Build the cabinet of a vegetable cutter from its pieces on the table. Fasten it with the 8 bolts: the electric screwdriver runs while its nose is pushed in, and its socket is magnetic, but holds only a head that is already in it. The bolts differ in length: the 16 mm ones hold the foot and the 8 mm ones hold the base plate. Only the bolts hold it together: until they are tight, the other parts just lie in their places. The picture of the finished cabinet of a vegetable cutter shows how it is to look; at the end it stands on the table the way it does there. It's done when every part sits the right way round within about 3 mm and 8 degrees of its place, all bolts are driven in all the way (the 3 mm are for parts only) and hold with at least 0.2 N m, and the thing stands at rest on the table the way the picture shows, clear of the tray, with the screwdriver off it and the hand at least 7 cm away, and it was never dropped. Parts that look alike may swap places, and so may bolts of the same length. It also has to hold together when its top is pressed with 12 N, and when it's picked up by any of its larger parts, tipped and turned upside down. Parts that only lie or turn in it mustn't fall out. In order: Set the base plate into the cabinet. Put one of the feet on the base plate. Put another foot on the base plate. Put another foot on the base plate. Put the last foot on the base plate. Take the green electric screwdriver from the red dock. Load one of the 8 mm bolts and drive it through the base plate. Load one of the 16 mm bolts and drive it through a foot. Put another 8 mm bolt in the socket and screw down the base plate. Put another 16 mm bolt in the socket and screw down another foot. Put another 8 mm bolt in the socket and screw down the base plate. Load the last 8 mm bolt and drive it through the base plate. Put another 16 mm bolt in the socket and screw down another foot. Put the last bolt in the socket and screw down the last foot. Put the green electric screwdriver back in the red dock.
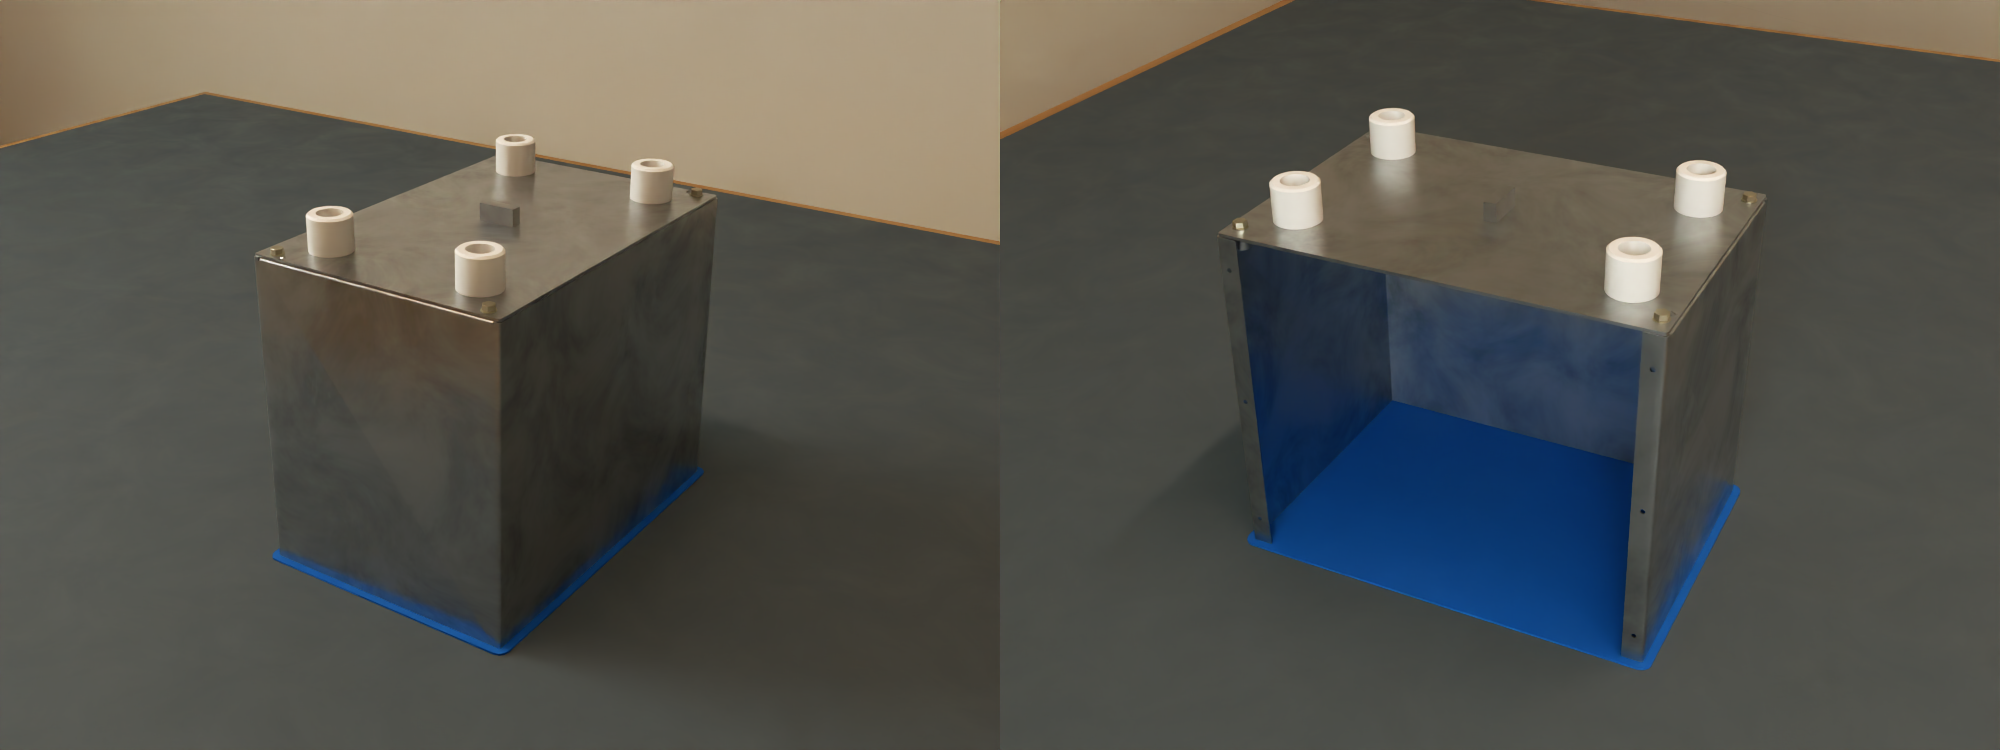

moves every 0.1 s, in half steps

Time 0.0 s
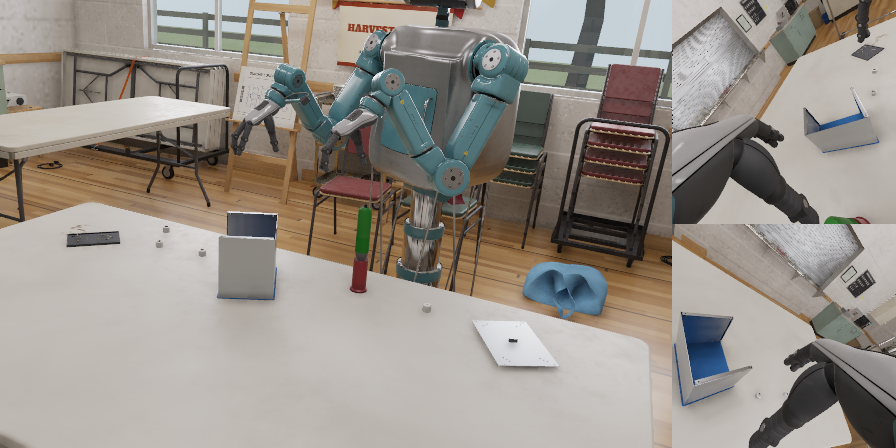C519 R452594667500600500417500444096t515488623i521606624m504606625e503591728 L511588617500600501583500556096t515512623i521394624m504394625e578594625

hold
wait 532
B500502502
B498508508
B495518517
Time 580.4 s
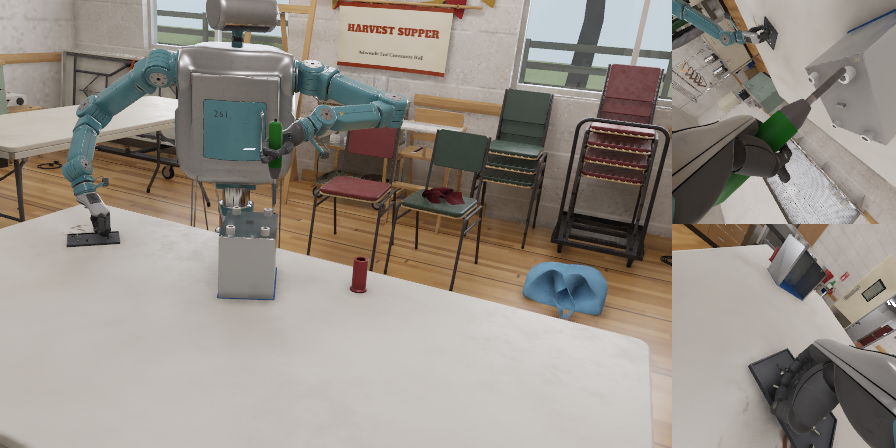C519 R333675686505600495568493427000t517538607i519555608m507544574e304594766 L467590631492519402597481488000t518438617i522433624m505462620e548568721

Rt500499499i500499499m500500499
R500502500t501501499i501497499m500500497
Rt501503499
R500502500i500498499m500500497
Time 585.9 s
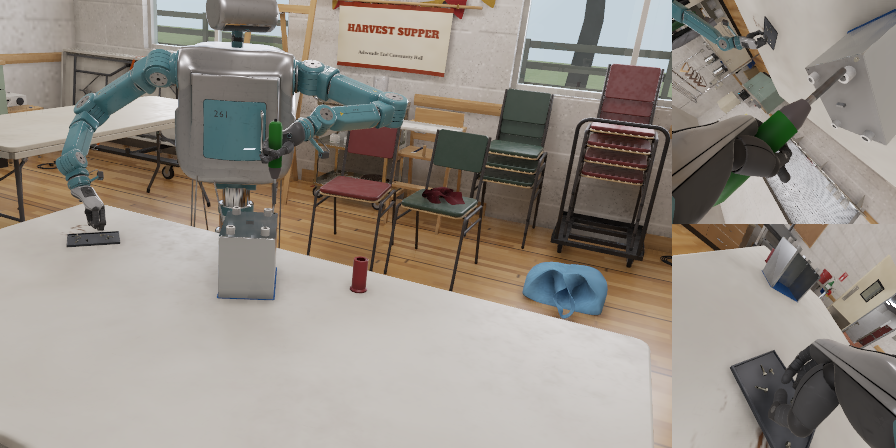C519 R331669683505600495568493427003t517533606i518560608m507543572e302592765 L467590631492519402597481488000t518438617i522433624m505462620e548568721

Rm500500502
Lm500502499
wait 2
Lm500505497
hold
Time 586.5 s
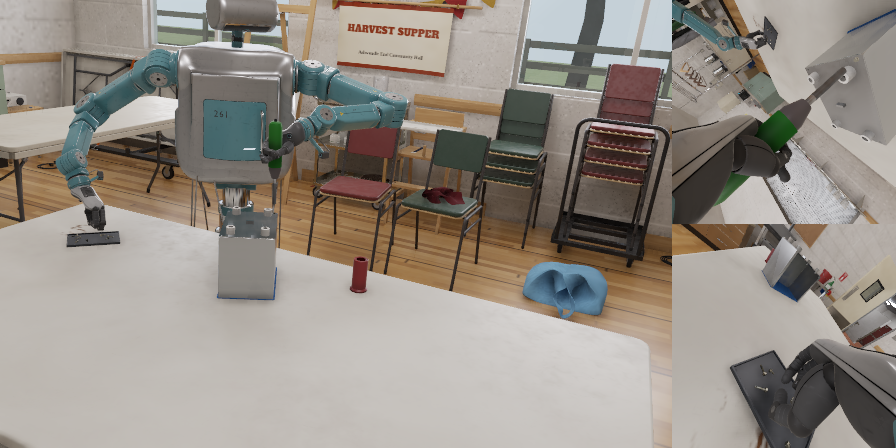C519 R331669683505600495568493427003t517534606i518560608m507543574e302592765 L467590631492519402597481488000t519438616i522433624m505462620e548568721

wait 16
Lt504486491
hold
hold
Lt503486492i499517494m501505497
hold
Lt503485492
Lm500502499
Lt504484491
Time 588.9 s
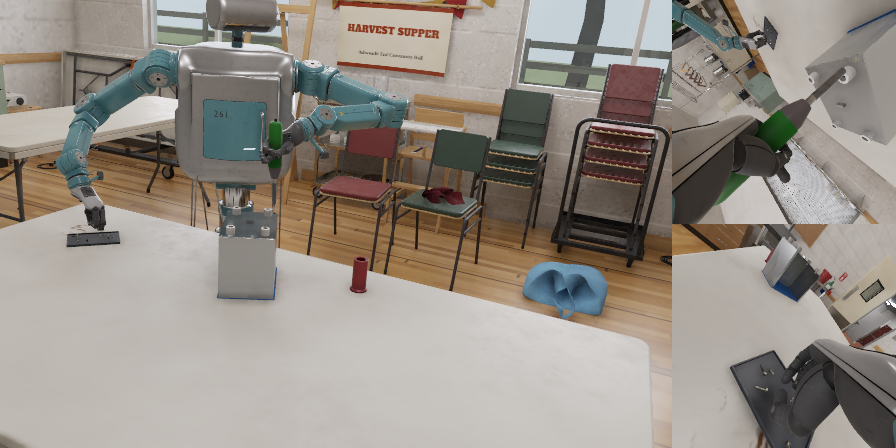C519 R331669683505600495568493427003t517534606i518560608m507543574e302592765 L467590631492519402597481488000t518438617i522433624m505463619e548568721

hold
Lm501505497
Li499516494
hold
Lm500503498
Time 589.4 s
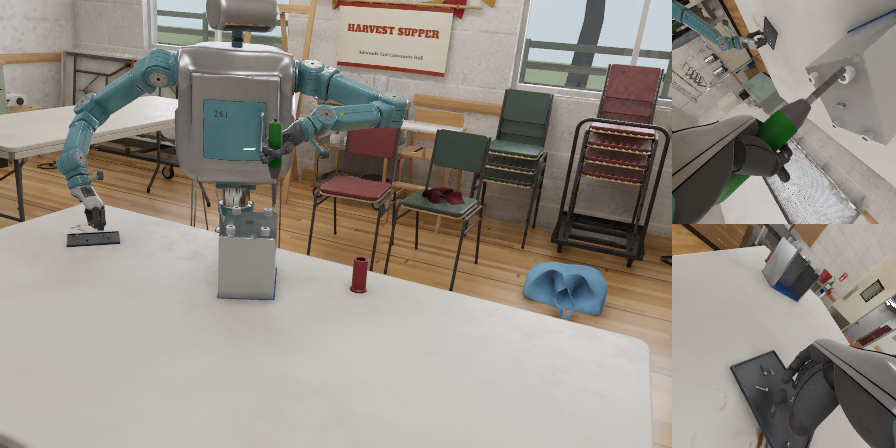C519 R331669683505600495568493427003t517534606i518560608m507543574e302592765 L467590631492519402597481488000t518438617i523433624m505462620e548568721

Li498515495m500503499
Lm500503498
Lm501506497
Lm501506496
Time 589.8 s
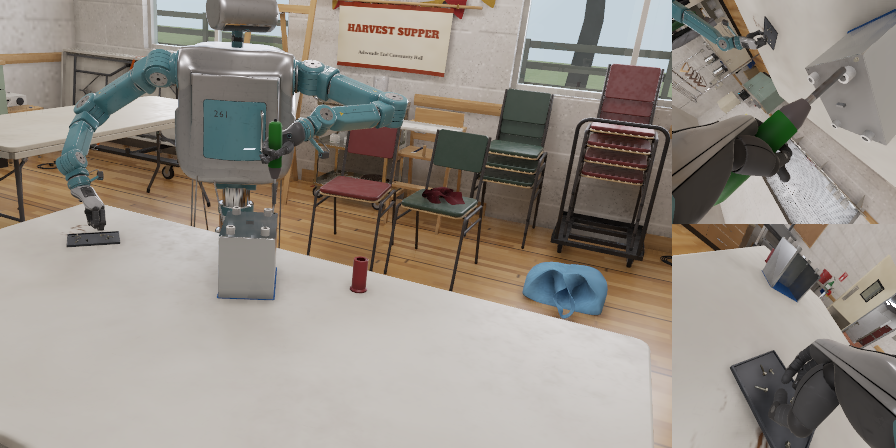C519 R331669683505600495568493427003t517534606i518560608m507543574e302592765 L467590631492519402597481488000t518438617i522433624m505462620e548568721

Lt504484490
Li499516495m500503498
hold
hold
Lt504485491m501505497
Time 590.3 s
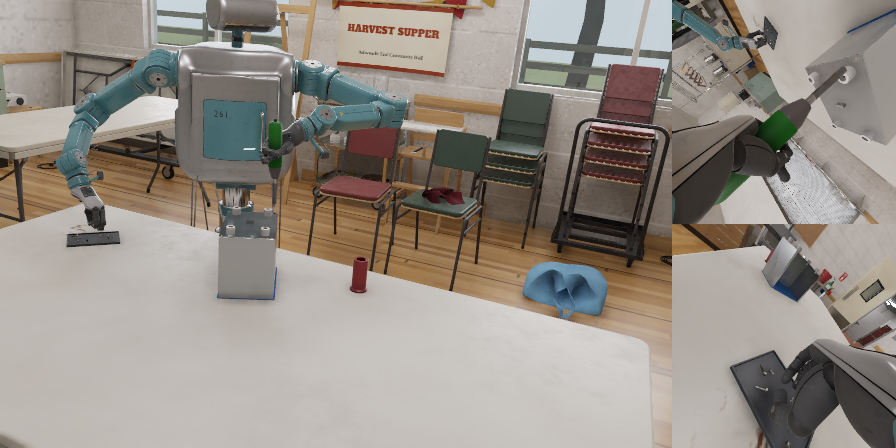C519 R331669683505600495568493427003t517534606i518560608m507543574e302592765 L467590631492519402597481488000t519438617i523433624m505462620e548568721

hold
hold
Lm500503499
Lm500502499
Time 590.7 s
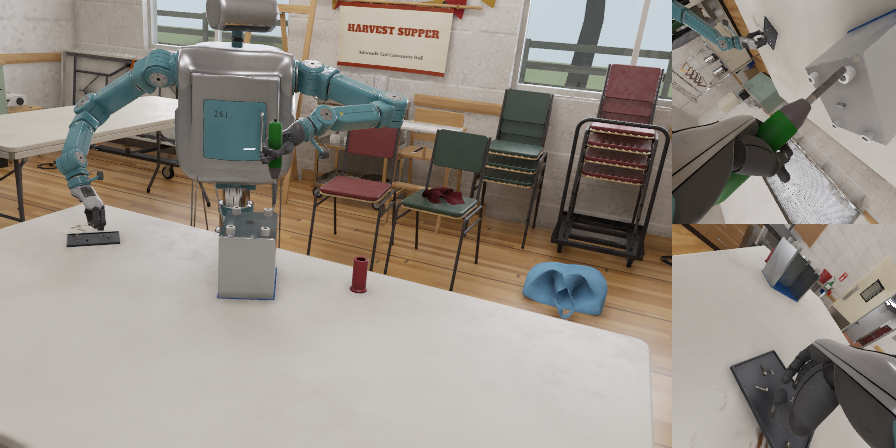C519 R331669683505600495568493427003t517534606i518560608m507543574e302592765 L467590631492519402597481488000t519438617i523433624m505462620e548568721

Lm500503499
Lm501505497
Lm501506496
hold
Lm500503498
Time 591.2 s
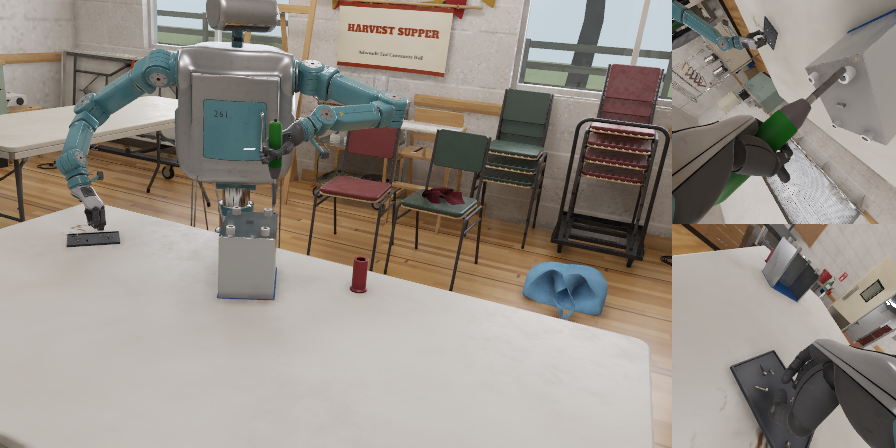C519 R331669683505600495568493427003t517534606i518560608m507543574e302592765 L467590631492519402597481488000t519438617i523433624m505463619e548568721

R500500500500498500500 Lm500502499
R500498500500488500500 Lm500503499
R502498500500478500500 Lm501505498
R502500500500470500500 Lm501506497
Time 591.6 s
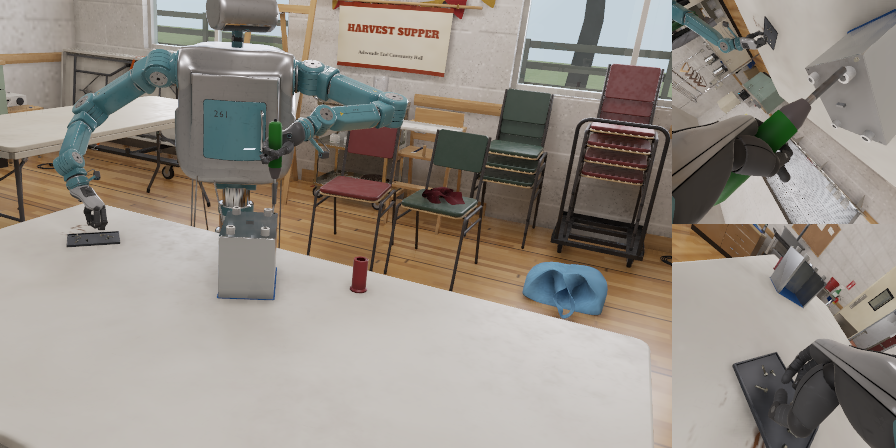C519 R331668683505600496575493435003t517534606i518560608m507543574e302592764 L467590631492519402597481488000t519438617i523433624m505462620e548568721

R502500500500466500500 Lm501505497
R502500500500464500500 Lm500504498
R502500498500464500500 Lm500503498
R502500498502468500500
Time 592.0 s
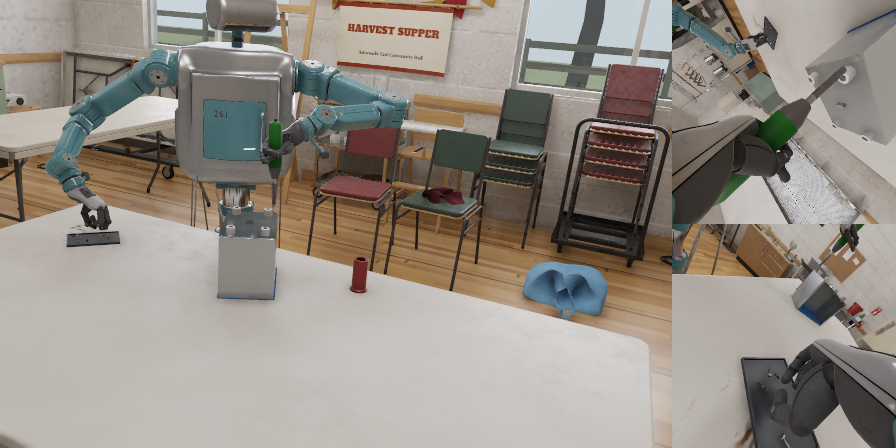C519 R331669683506600497590493457003t517534606i518560608m507543574e301593757 L467590631492519402597481488000t519438617i523433624m505462620e548568721

R502500500502472500500 Li497516494m501505496
R502500500500484500500 Lm501506496
R500500500500494500500 Lm501505497
Li499517494m500503499
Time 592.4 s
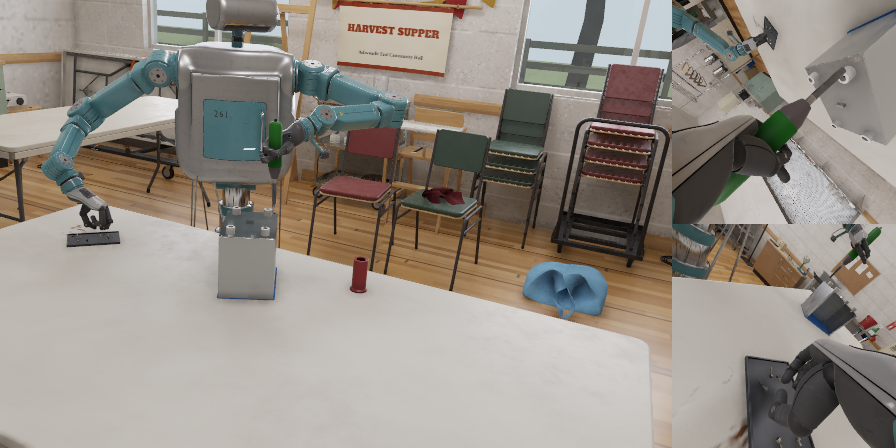C519 R332669683506600498594493466003t517534606i518560608m507543574e302594753 L467590631492519402597481488000t518438617i521432624m505462619e548568721

hold
hold
Lm501505497
hold
hold
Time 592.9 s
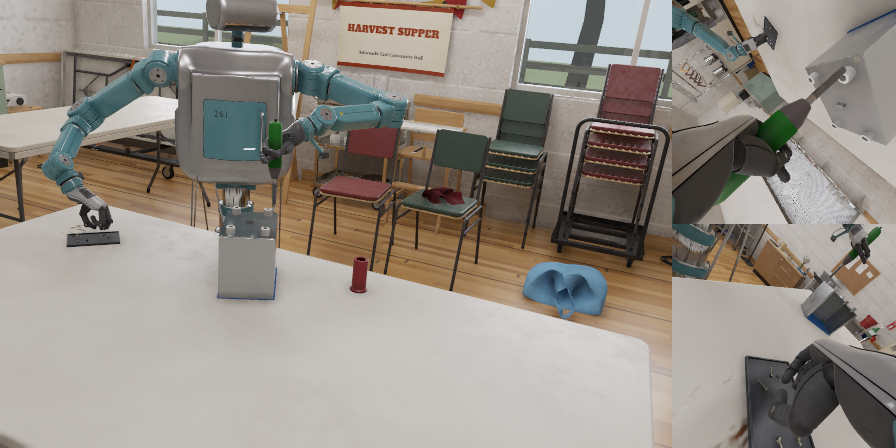C519 R332669683506600498594493466003t517534606i518560608m507543574e302594753 L467590631492519402597481488000t519438617i522433624m505462620e548568721

Lm500504498
Lm500503498
Lm500504498
Lm501505497
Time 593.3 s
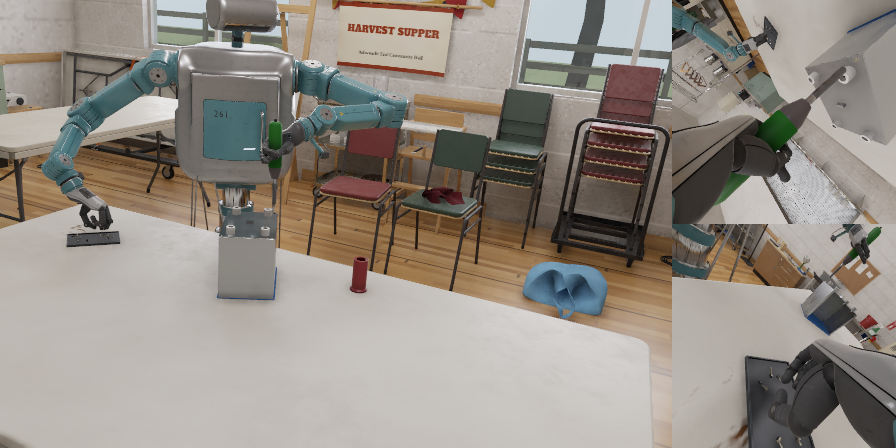C519 R332669683506600498594493466003t517534606i518560608m507543574e302594753 L467590631492519402597481488000t519438617i522433624m505462620e548568721

Lm501506496
hold
Lm500503498
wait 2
Lm501505497
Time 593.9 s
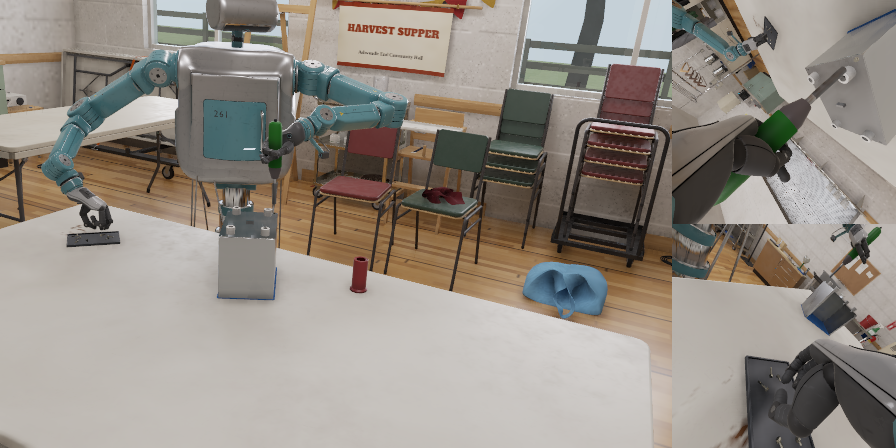C519 R332669683506600498594493466003t517534606i518560608m507543574e302594753 L467590631492519402597481488000t519438617i522433624m505462620e548568721

R500500502
R505508511
R510520521500502500500 Lm500503499
R510524521 Lt504484490
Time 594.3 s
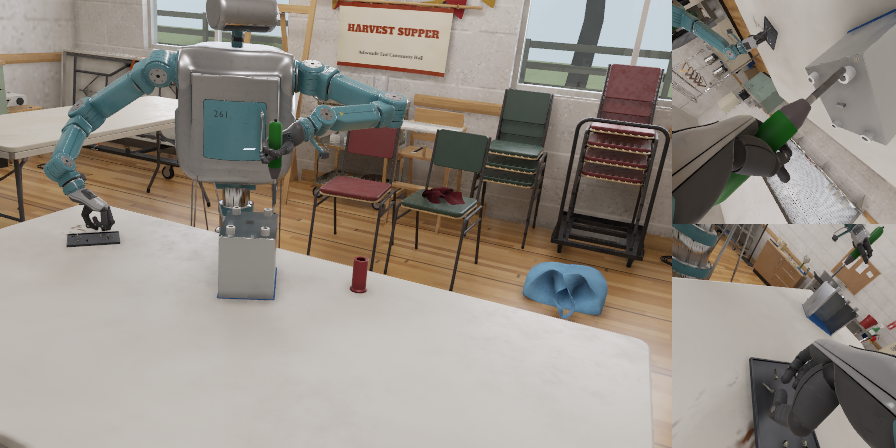C519 R333671685506600498594493465003t517534606i518560608m507543574e302595755 L467590631492519402597481488000t519438617i522433624m505462619e548568721

R508522513
R503514506 Lm501505497
R500506502
hold
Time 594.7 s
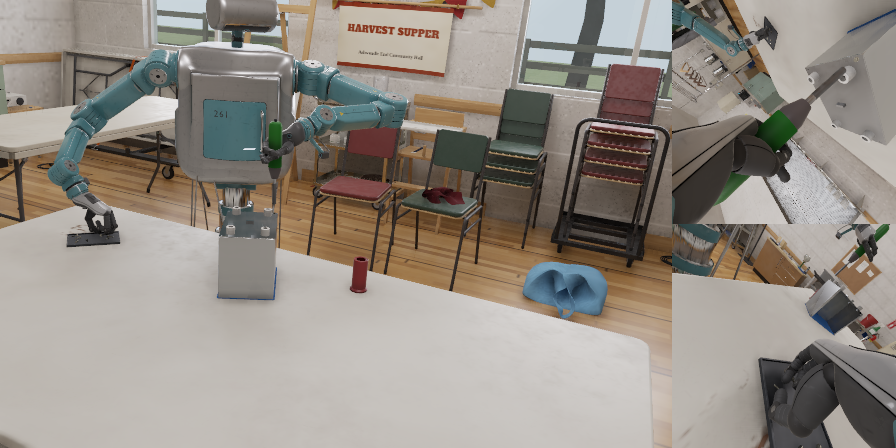C519 R334674686506600498593493465003t517534606i518560608m507543574e303596756 L467590631492519402597481488000t519438617i522433624m505462620e548568721

Lm500504498
Lm500503498
Lm500504498
Lm501505497
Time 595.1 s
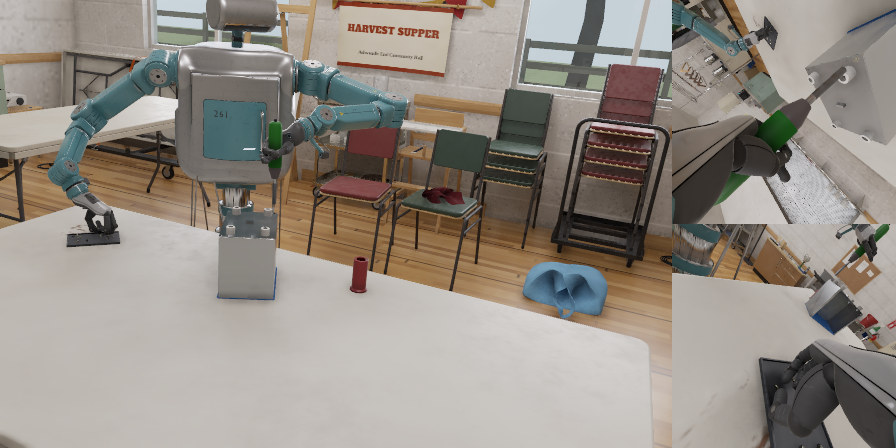C519 R334674687506600498593493465003t517534606i518560608m507543574e303596756 L467590631492519402597481488000t519438617i522433624m505462620e548568721

Lm501506496
hold
R500502500 Lm500504498
R500506500 Lm500503499
R500508500
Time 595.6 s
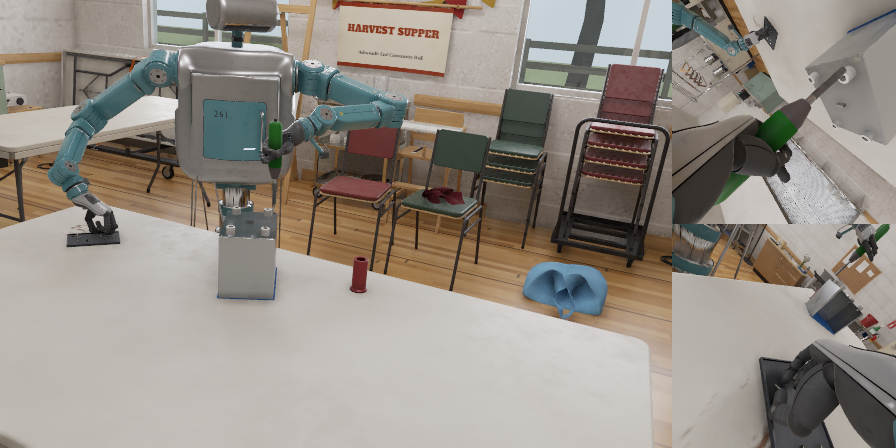C519 R334674687506600498593493465003t517534606i518560608m507543574e303596756 L467590631492519402597481488000t519438617i522433624m505462620e548568721

R500508500 Lm501505497
R500508500
R500500502
Lm500504498
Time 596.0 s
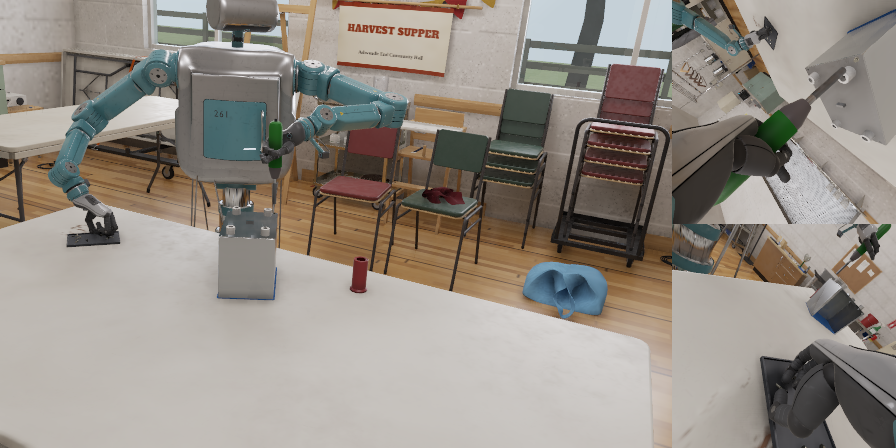C519 R334675687506600498594494465003t517533606i518560608m507543574e304597756 L467590631492519402597481488000t518438617i522433624m505462620e548568721

R498500500t501501500 Lm500503498
Lm500504497
R500500500 Lm501505496
hold
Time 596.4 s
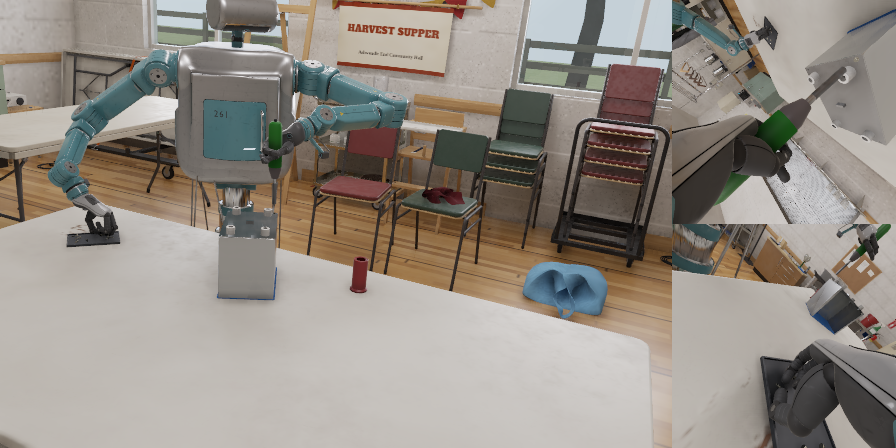C519 R334675687506600498594493465003t518534606i518560608m507543574e304597756 L467590631492519402597481488000t518438617i522433624m505462619e548568721

Rt500500501 Lm500504498
Lm500503499
Rt500504500i500495500
Lm500505497
Ri501495500
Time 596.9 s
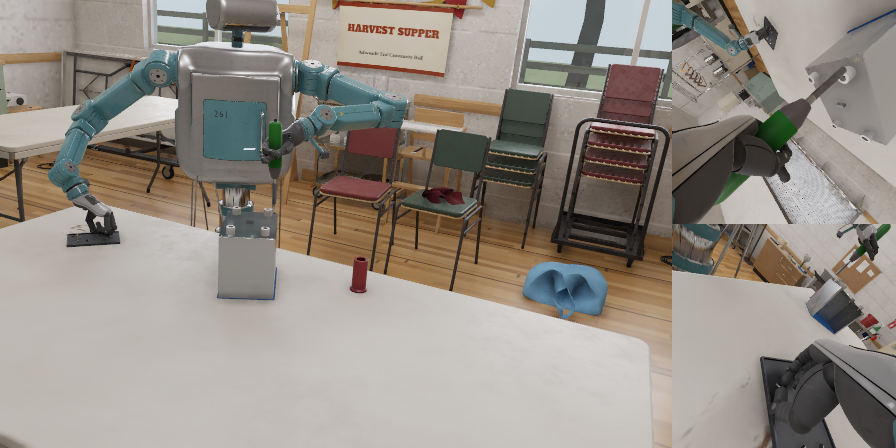C519 R334675687506600498593493465000t518536607i518557608m507543574e304597756 L467590631492519402597481488000t518438617i522433624m505462620e548568721

Rt500502500i501495500
Ri501495500
Rt500502500
Rt500504500 Lt505484490
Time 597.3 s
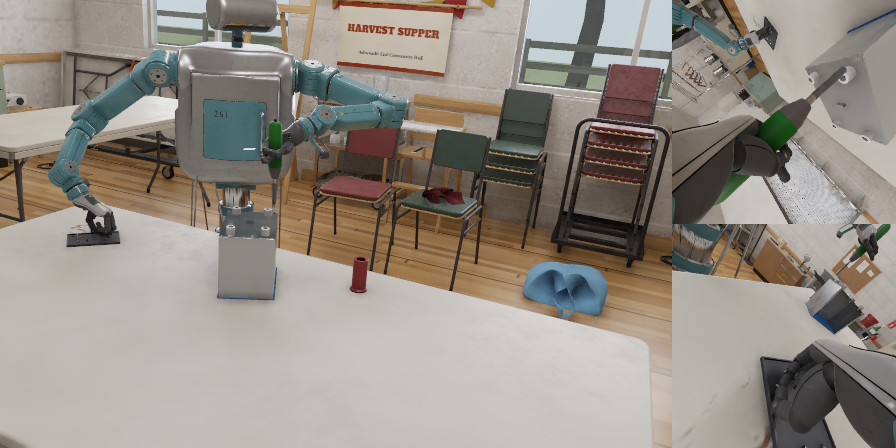C519 R334675687506600498593493465000t518539607i520552608m507543574e304597756 L467590631492519402597481488000t519438617i522433624m505462619e548568721

R500502500t500501499i500498499
Ri500497498m500500498
Rm500500497
Rm500500497
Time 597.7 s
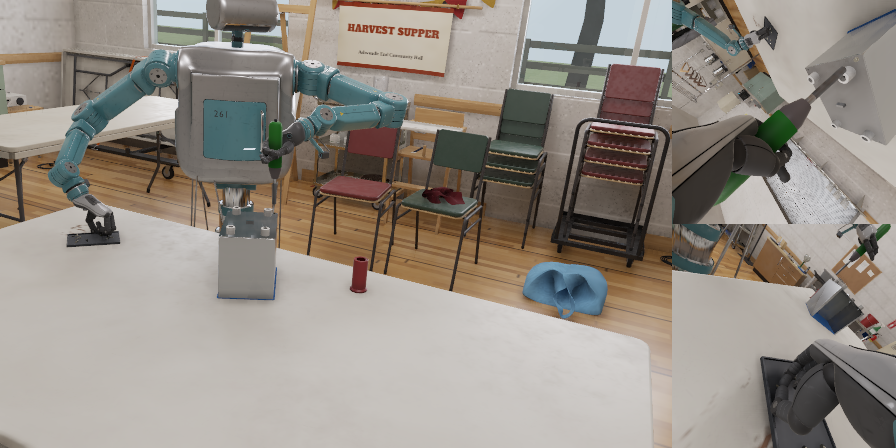C519 R334675687506600498593493465000t518538606i519551608m507543572e304597756 L467590631492519402597481488000t519438617i522433624m505462619e548568721

Ri500498499m500500497
hold
Rm500501498
hold
R498502500
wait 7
Lm500504498
hold
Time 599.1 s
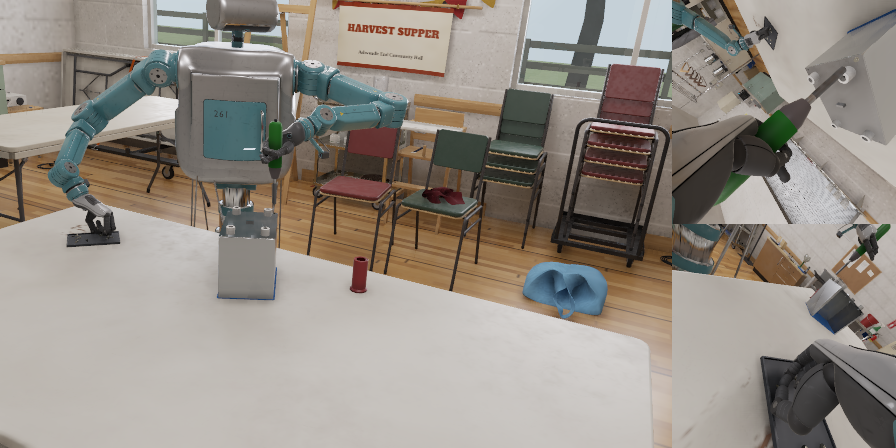C519 R334675687506600498593493465000t518538606i519551608m507544569e304597756 L467590631492519402597481488000t519438617i522433624m505462619e548568721

Re524528513
hold
hold
hold
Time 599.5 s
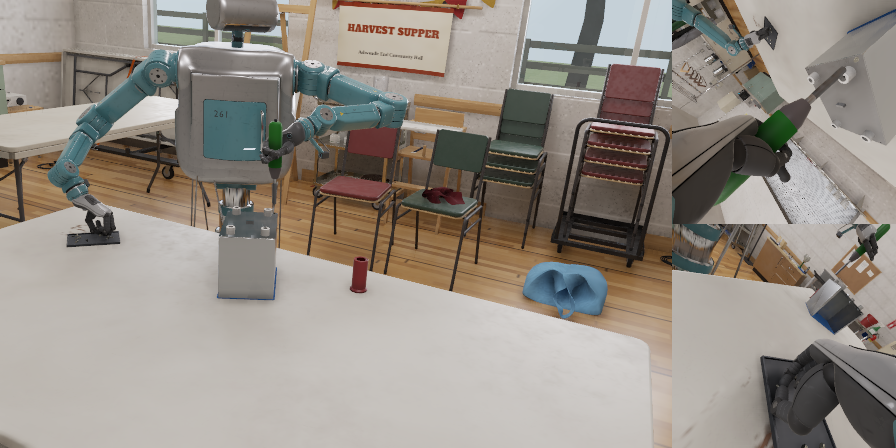C519 R334675687506600498593493465000t518538606i519551608m507544569e307600758 L467590631492519402597481488000t519438617i522433624m505462620e548568721

hold
hold
Lm501505497
hold
hold
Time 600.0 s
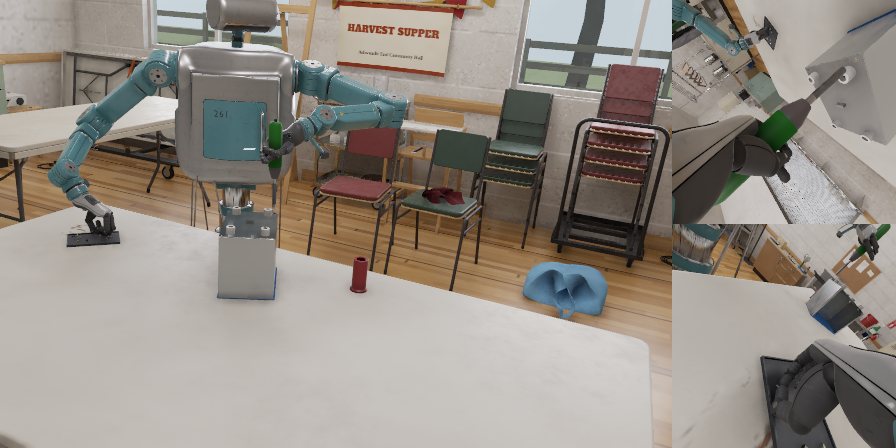C519 R334675687506600498593493465000t518538606i519551608m507544569e307600757 L467590631492519402597481488000t519438617i522433624m505462619e548568721

Lt504484490m500503498
Lm500503499
hold
Lm500504497
Lm501506496
hold
Lm500504498
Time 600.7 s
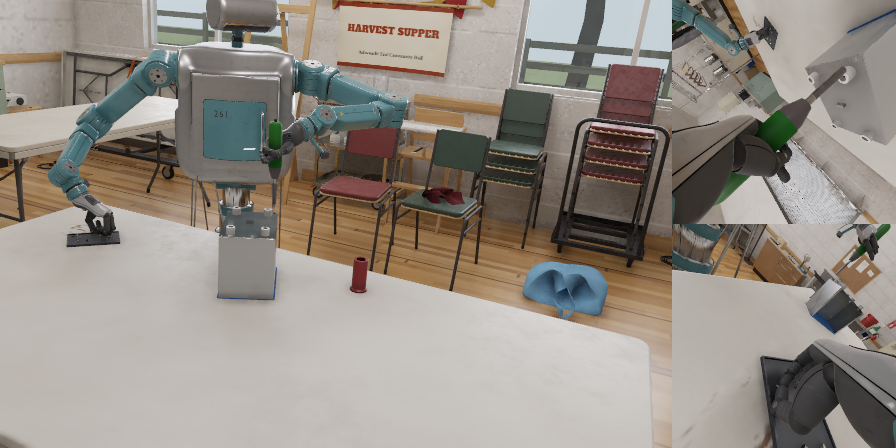C519 R334675687506600498593493465000t518538606i519551608m507544569e307600757 L467590631492519402597481488000t519438617i522433624m505463619e548568721

Lm500503499
hold
Lm500504497
hold
Lm501505497
hold
Lm500504498
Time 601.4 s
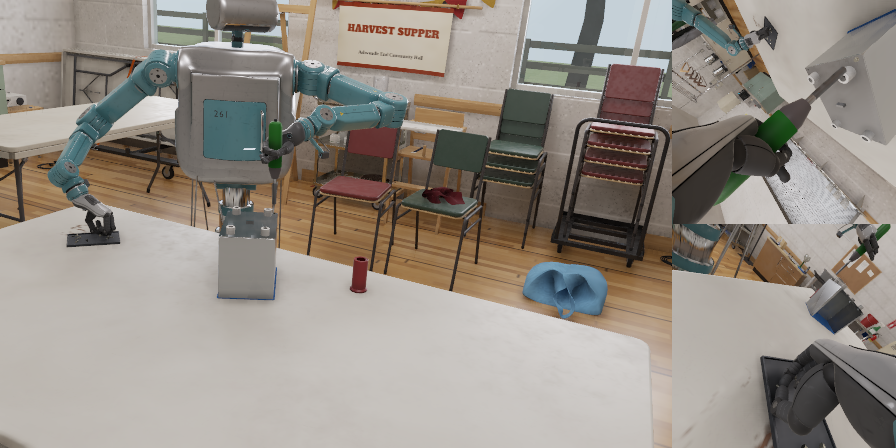C519 R334675687506600498593493465000t518538606i519551608m507544569e307600757 L467590631492519402597481488000t519438617i522433624m505462619e548568721

Lm500503498
hold
Lm500504498
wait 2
Lm501505497
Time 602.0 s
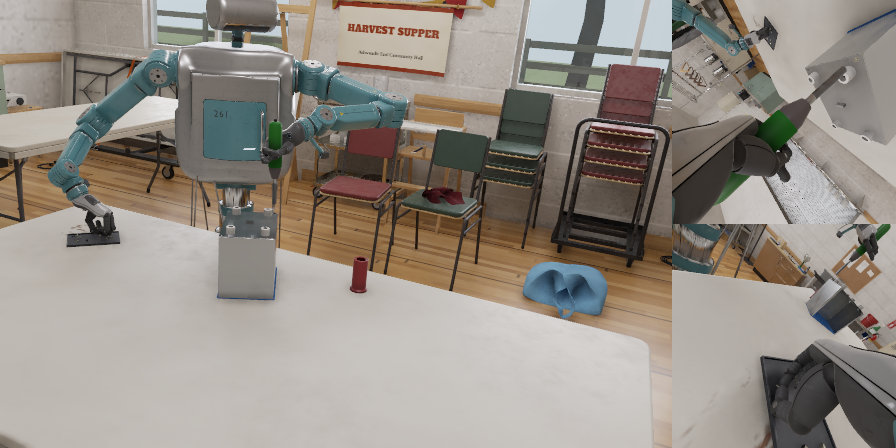C519 R334675687506600498593493465000t518538606i519551608m507544569e307600757 L467590631492519402597481488000t519438617i522433624m505462620e548568721

hold
hold
Lm500504498
Lm500503498
Li498517494
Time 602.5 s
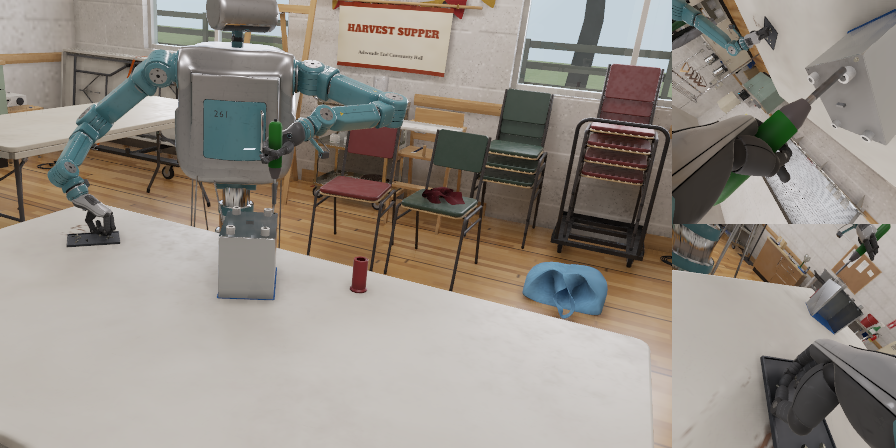C519 R334675687506600498593493465000t518538606i519551608m507544569e307600757 L467590631492519402597481488000t519438617i522433624m505462620e548568721

Lm500505497
hold
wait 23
Ri501498498
hold
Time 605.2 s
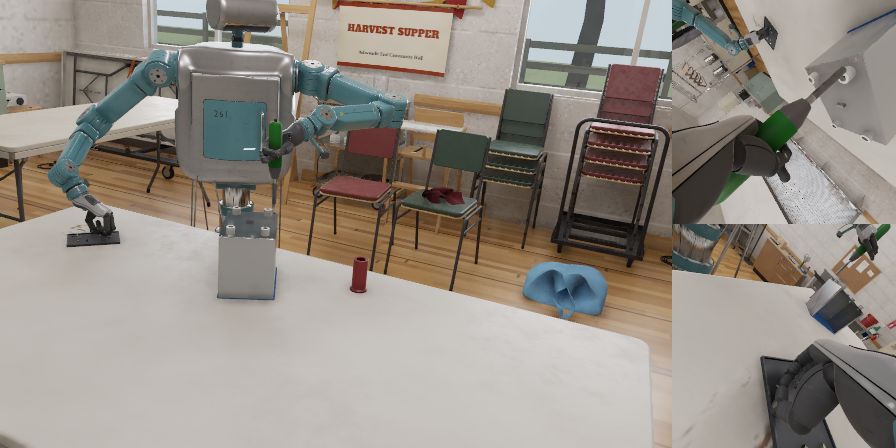C519 R334675687506600498593493465000t518538606i519551608m507544569e307600757 L467590631492519402597481488000t518438617i521433624m505462620e548568721

hold
Ri500498499
hold
hold
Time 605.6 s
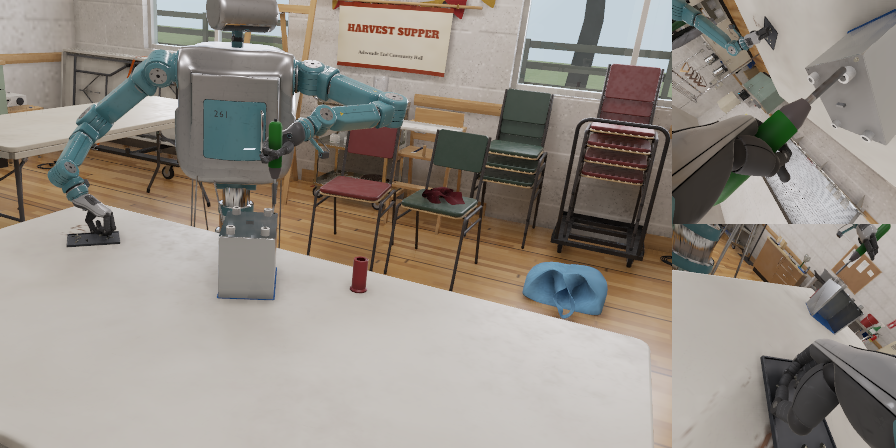C519 R334675687506600498593493465000t518538606i519551608m507544569e307600757 L467590631492519402597481488000t518438617i521433624m505462620e548568721

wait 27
Lm500504498
hold
hold
hold
hold
hold
hold
hold
Lm501505497
hold
hold
Lm500503498
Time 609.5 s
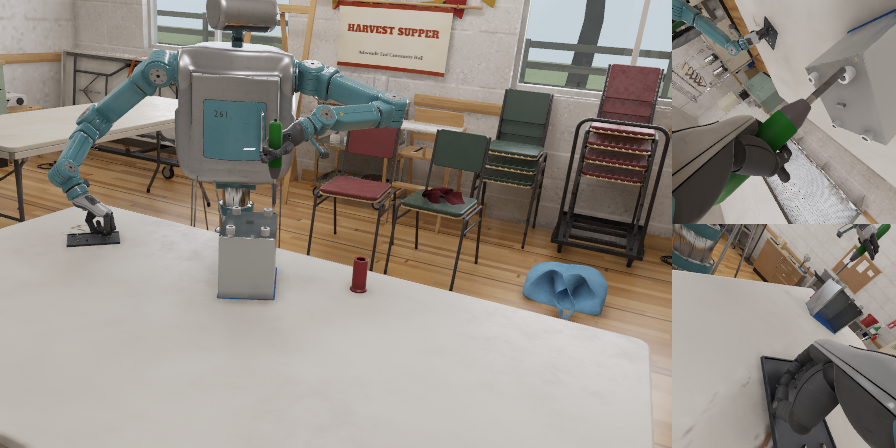C519 R334675687506600498593493465000t518538606i519551608m507544569e307600757 L467590631492519402597481488000t518438617i521433624m505462620e548568721

hold
hold
Lm500505498
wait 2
Lm501505496
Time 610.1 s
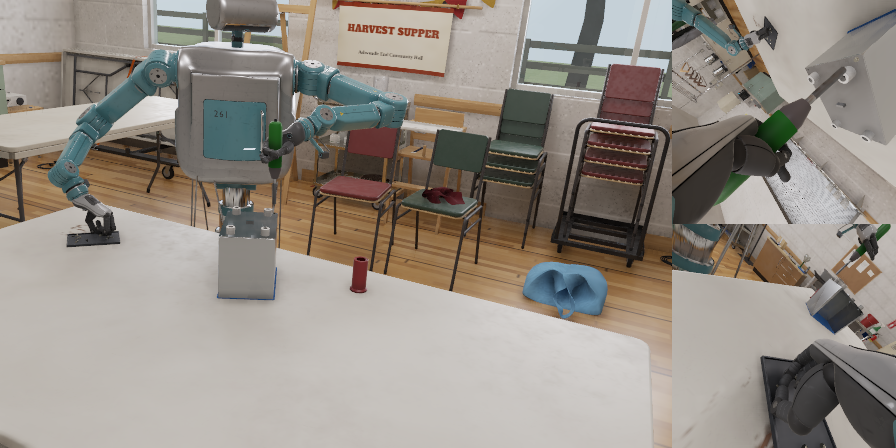C519 R334675687506600498593493465000t518538606i519551608m507544569e307600757 L467590631492519402597481488000t518438617i521433624m505461621e548568721

Lm501506496
Lm501505497
Lm500503499
hold
hold
